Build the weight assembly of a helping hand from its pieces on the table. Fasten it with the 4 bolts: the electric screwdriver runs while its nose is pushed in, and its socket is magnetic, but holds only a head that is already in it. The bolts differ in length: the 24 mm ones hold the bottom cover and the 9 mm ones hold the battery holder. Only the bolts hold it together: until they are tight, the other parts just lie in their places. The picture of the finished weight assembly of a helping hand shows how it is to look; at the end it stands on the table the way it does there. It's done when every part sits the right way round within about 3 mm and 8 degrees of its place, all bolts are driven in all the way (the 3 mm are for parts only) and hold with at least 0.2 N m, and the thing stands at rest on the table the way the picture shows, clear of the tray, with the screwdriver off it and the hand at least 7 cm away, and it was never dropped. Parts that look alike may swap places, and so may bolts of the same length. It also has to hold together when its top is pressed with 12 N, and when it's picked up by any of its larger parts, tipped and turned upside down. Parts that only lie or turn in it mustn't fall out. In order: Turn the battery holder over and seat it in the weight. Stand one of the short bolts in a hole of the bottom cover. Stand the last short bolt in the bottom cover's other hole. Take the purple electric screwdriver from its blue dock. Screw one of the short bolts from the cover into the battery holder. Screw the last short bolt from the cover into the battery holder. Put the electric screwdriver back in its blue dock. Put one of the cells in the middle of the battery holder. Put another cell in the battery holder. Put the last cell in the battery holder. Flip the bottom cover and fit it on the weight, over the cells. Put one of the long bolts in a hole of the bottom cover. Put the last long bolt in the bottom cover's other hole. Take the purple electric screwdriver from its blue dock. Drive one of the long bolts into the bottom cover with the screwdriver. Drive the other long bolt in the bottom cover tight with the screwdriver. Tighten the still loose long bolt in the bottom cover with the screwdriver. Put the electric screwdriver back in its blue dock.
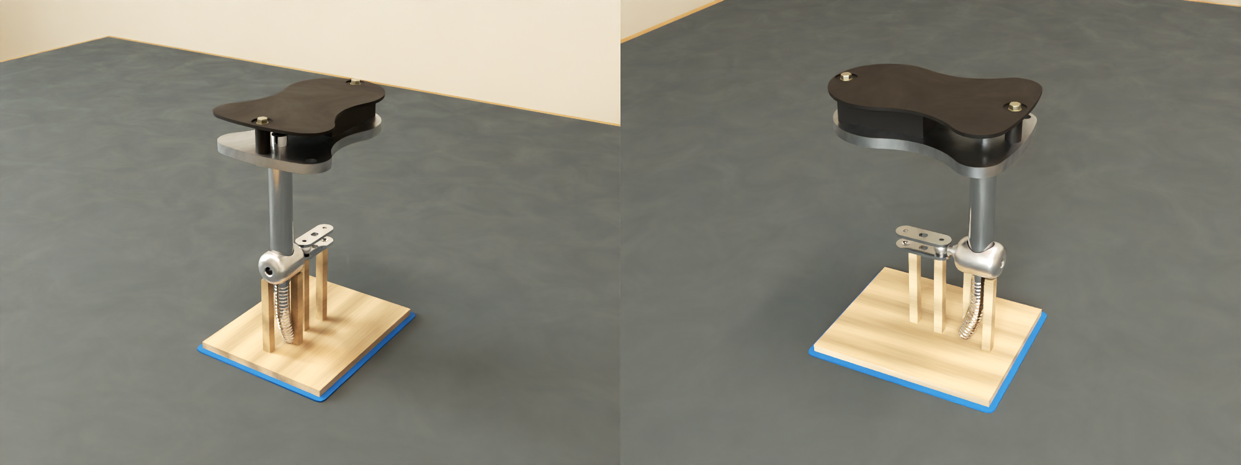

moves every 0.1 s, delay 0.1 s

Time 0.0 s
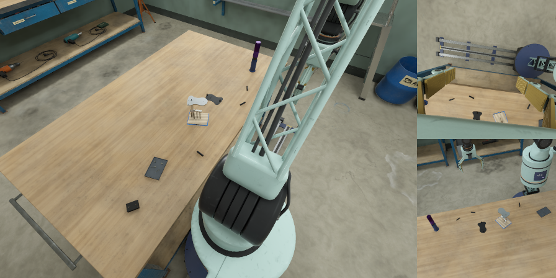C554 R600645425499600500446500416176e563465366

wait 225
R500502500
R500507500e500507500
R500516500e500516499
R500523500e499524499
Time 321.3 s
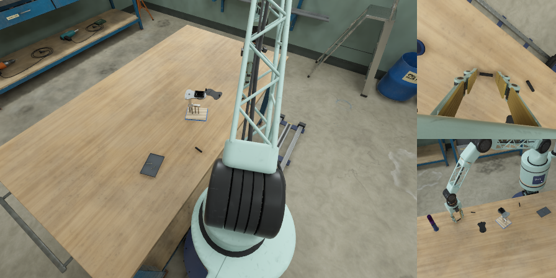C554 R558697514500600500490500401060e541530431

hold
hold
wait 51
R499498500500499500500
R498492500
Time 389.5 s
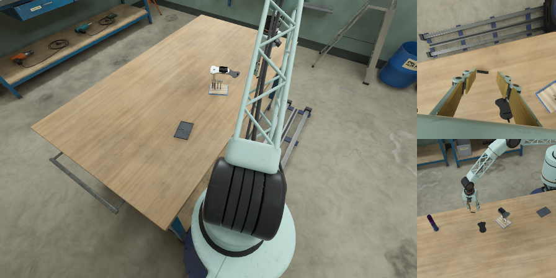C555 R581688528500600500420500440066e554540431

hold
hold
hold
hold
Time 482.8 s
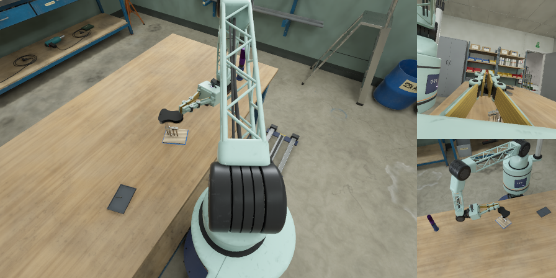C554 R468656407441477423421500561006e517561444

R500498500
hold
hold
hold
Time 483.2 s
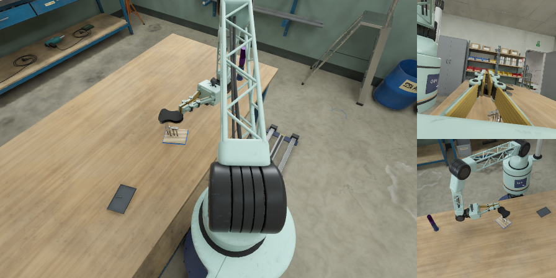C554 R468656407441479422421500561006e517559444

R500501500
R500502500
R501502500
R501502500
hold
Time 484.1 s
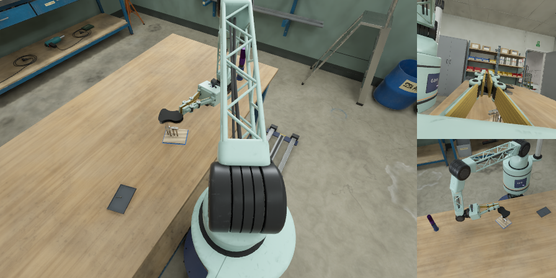C554 R468657407441478422421500561006e517561444

R500503500
R500503500
R500503500
R499504500
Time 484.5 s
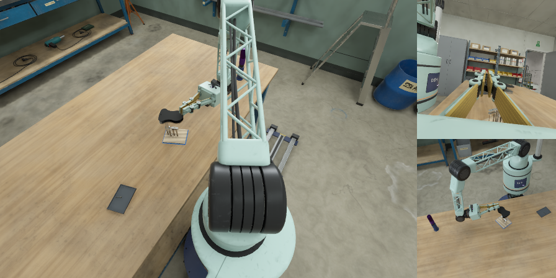C554 R469658407441478422420500561006e517562444

R499505500
R499504499
R500503499
hold
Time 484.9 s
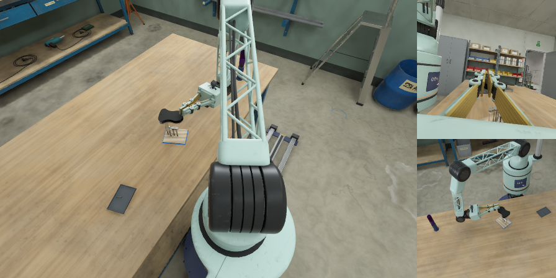C554 R468660406441478422420500561006e517563444

hold
hold
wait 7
R500500500500500500515
R500500500500500500510
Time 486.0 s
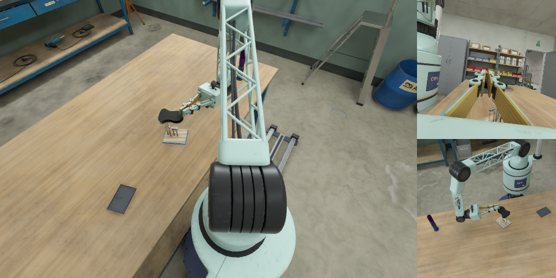C554 R468660406441478422421500561006e517564444

hold
hold
hold
hold
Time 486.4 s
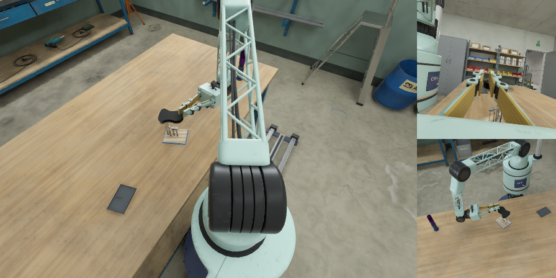C554 R468660406441478422421500561016e517564444

hold
hold
hold
hold
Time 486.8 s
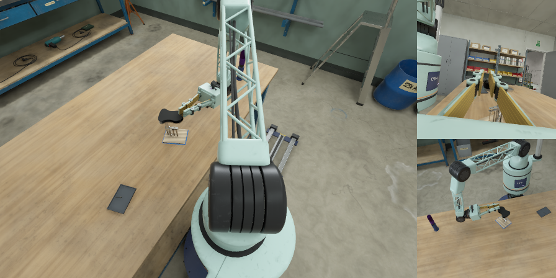C554 R468660406441478422421500561016e517564444

hold
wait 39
R500498500
R500493500
R499486499501498501524
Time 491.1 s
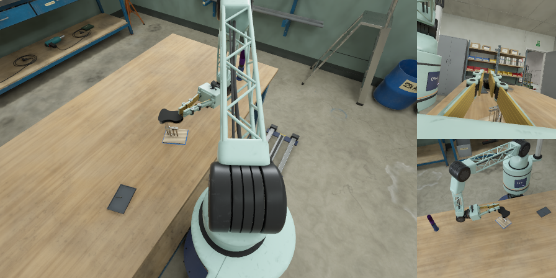C554 R468660406441478422421500561016e517563444

R496479495504495503500
R492475489508492504500
R487474482511489505500
R482476477513486506500
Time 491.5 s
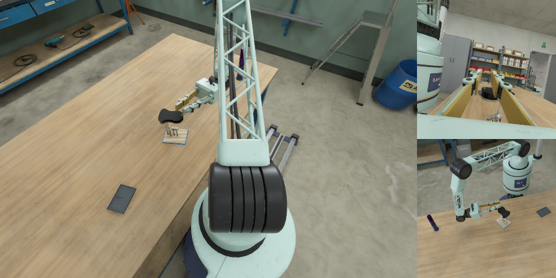C554 R467652404446481418417494556037e512554442

R478481472514484507500
R476485467515483508500
R473490465515483507500
R472493464515483507500
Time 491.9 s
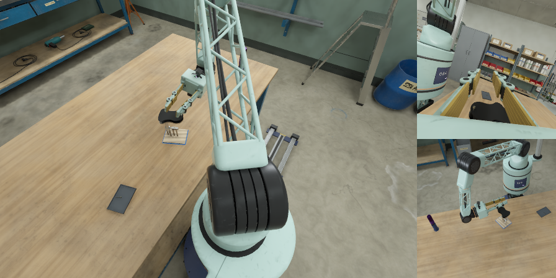C554 R458644393465494407410477536040e492537435

R473497465515483507500
R474499465516483507500
R473501464516484507500
R472502463516484507500
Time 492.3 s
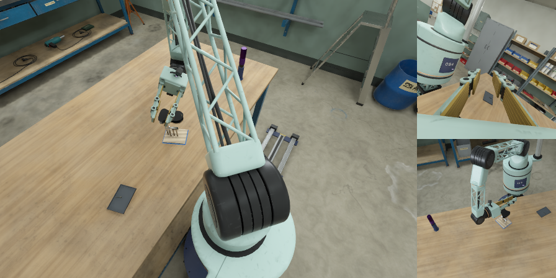C554 R447642378487512402407463507040e469521422

R473505463516484507500
R473506464516484507500
R474509465516485508500
R473511465516485508500
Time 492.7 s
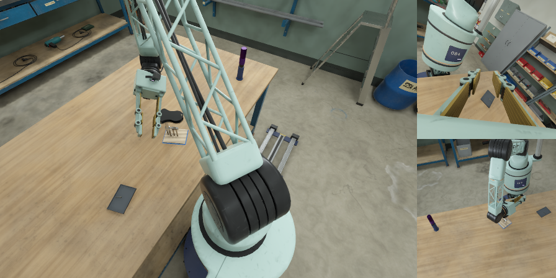C554 R436644363508533406414455477040e449506404

R474512466516485508500
R473513467517485507500
R474515468517485508500
R474517469517485508500
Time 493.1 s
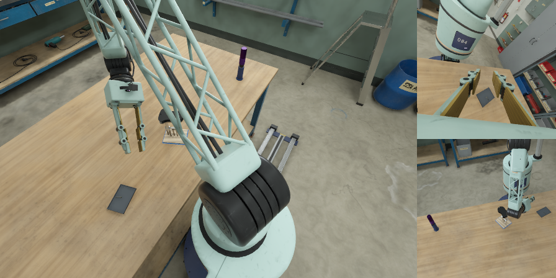C554 R425649349523553419427454449040e432494383

R476520470516486508500
R477523471516486508500
R479527473516485509500
R480529475516485509500
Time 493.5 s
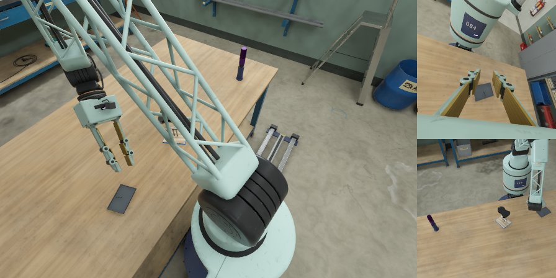C554 R414657336533572439446462425040e419487360

R482532477516485509500
R483535479516486509500
R485538483516485509500
R488540487516485509500
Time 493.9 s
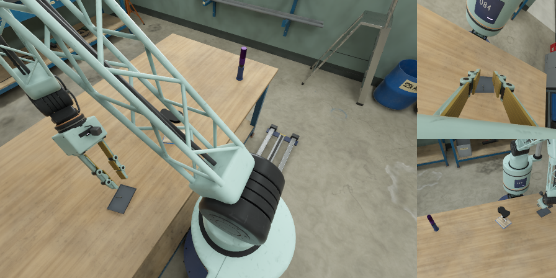C554 R407669327536585461466473410040e407486340

R491540490516485509500
R494537492515487509500
R496531495512489508500
R497523497509492506500
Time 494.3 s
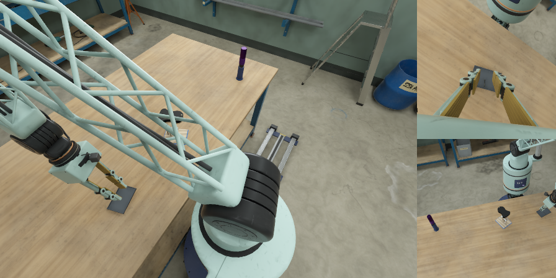C554 R402687322532594490491492401040e395492323

R498513499
R500504499502498502500
R501500501501499501500
hold
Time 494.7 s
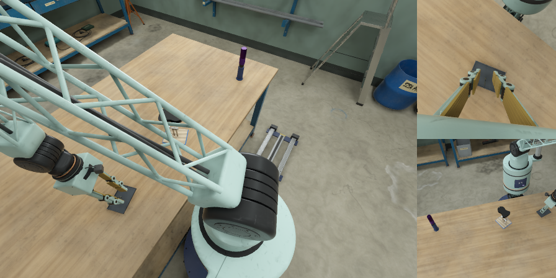C554 R401694321527596499498500400040e390496317

hold
hold
hold
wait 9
R500501500500501502500
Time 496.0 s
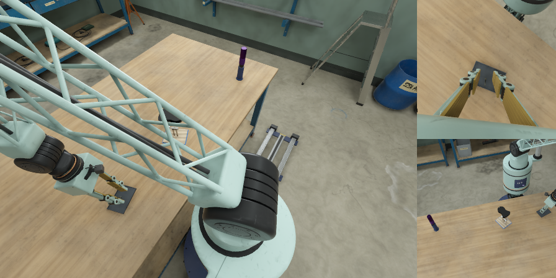C554 R402694321527596500499500400040e390495317

R500502500500501504470
R501504500500500506500
R502505499500500506500
R501505499500501505500
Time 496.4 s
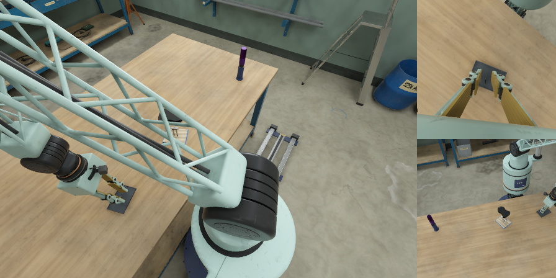C554 R402695321521598500498500400025e390495318

R501504499500501504500
R500504500
R500504500
R500504500
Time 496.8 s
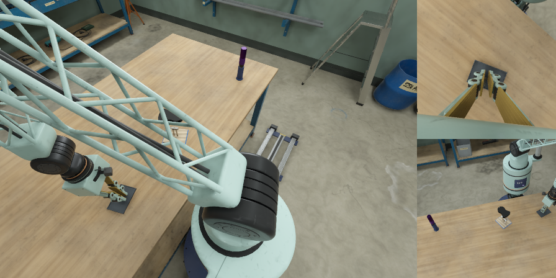C554 R402697321517599500497500400010e390496319

R500504500
R500503501
R500503501
R500500500
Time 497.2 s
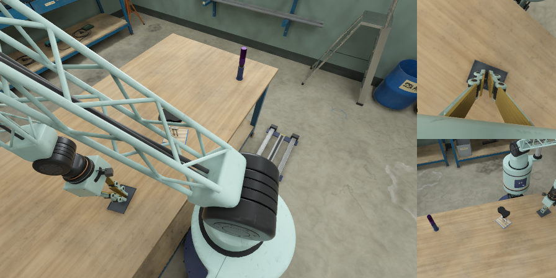C554 R402698321517599500497500400010e389497320

hold
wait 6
R500500500500500500495
R500500500500500500495
R500500500500500500495
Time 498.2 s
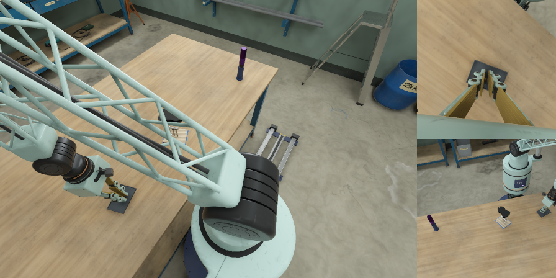C554 R402698321517599500497500400010e389497320

hold
hold
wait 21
R500498500
R501495500
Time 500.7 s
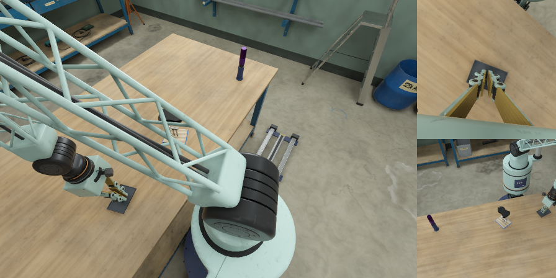C554 R402698321517599500497500400006e389497320

R501490502500502498500
R502484504500506496500
R503478508500511493500
R504473512500517489500
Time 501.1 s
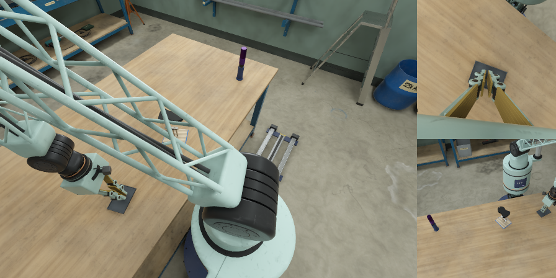C554 R403694321519598499493501400006e392494319

R506473516499522485500
R508474521498525483500
R511476525496527482500
R512478526494527483500
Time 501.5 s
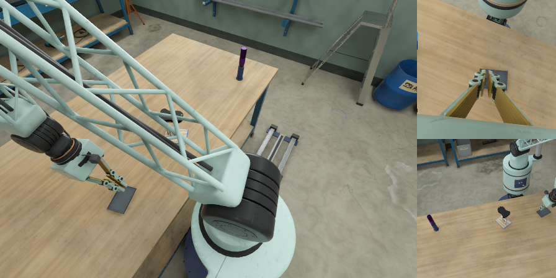C554 R405683328535593491465504406006e398489327

R513480528493525484500
R515480529492524485500
R515481530491523486500
R514482530490522488500
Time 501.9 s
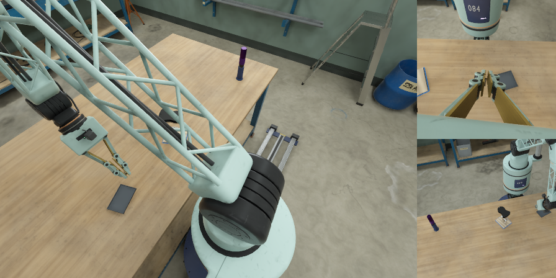C554 R410673339546583467435507425006e404492347

R514483530489521489500
R514484529489520490500
R515486529488520491500
R515486530488519493500
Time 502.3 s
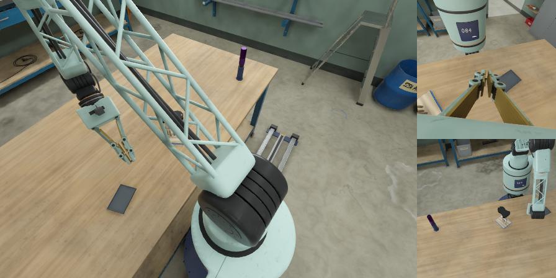C554 R416666351543570443416508447006e414499369

R516486532488518494500
R516486532487518495500
R516486532487518496500
R515487534486518497500
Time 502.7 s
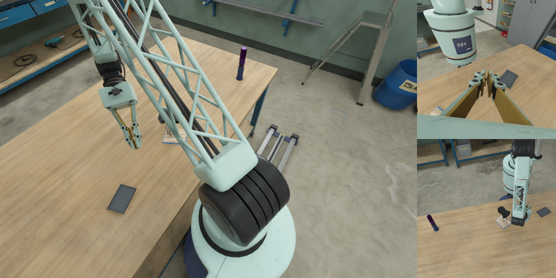C554 R422659363529556422405508470006e428506390

R515486533486517498500
R515488534486516498500
R515489533486516499500
R515491534486516501500
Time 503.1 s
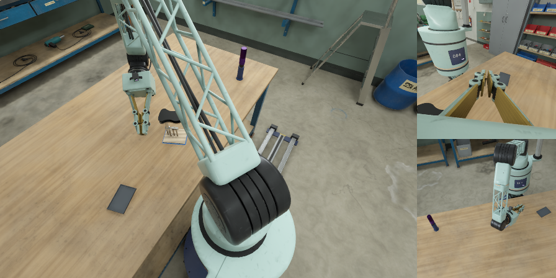C554 R428653377510540409401507492006e444514408

R515491534486516502500
R515492534487516503500
R516494533487516503500
R516496533486516504500
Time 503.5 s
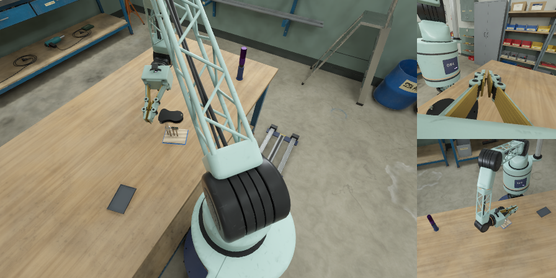C554 R433649391488524404401505514006e462525422

R515501533486515506500
R515506530488514507500
R512509523489513506500
R509510516491510504500
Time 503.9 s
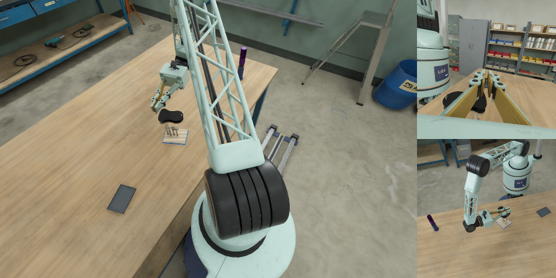C554 R439649403469508405405502531006e479538433

R505509509494507503500
R502505504
hold
hold
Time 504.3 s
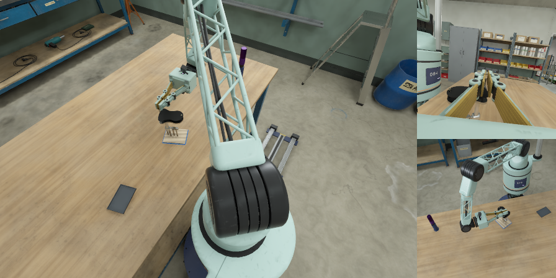C554 R442652409457496410410500543006e486548438

hold
hold
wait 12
R500501500
R500502500
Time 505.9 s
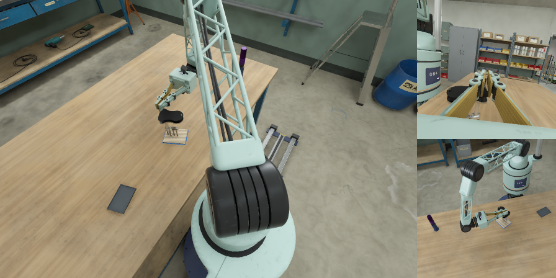C554 R442652409457496410410500543006e486548438

R500503500
R500504500
R500504500
R500504500
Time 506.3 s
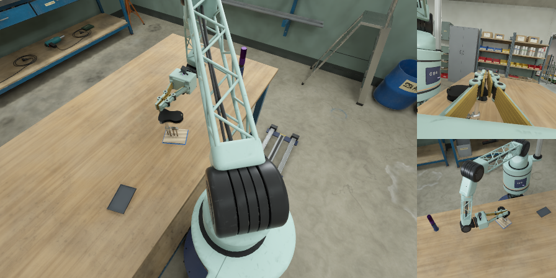C554 R442653409457496410410500543006e486549438

R500504500
R500503500
R500503499
hold
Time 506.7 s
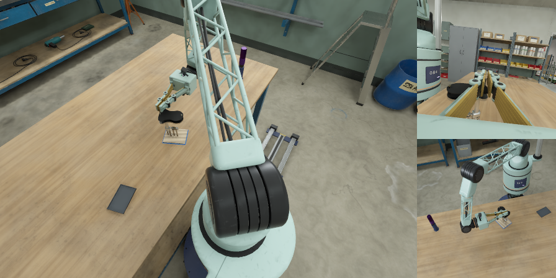C554 R442655409457496410410500543006e486550439

R500502500
R500502500
hold
R500502500
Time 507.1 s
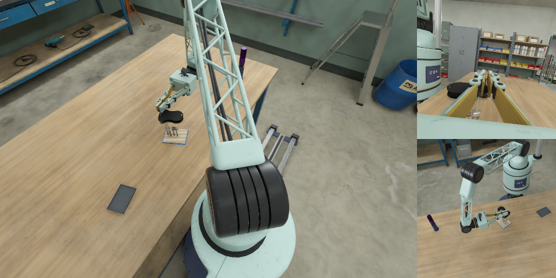C554 R442656409457496410410500543006e486551439

hold
R500502500
R500502500
R500503500
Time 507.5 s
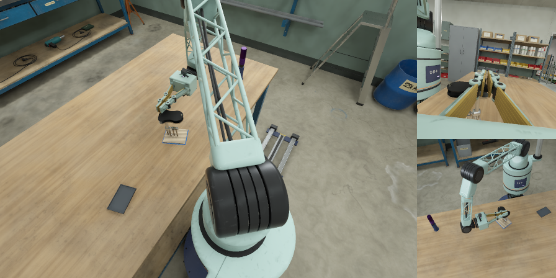C554 R442656409457496410410500543006e486551439

R500503500
R500503500
R500503500
R500503500
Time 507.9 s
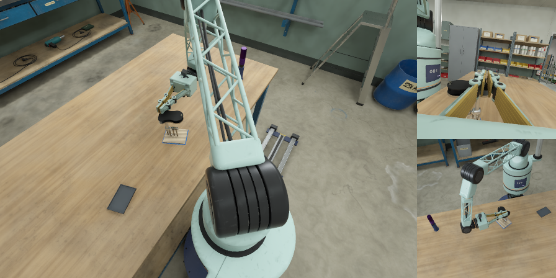C554 R442657409457496410410500543006e486553439

hold
hold
hold
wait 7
R500500500499500500510
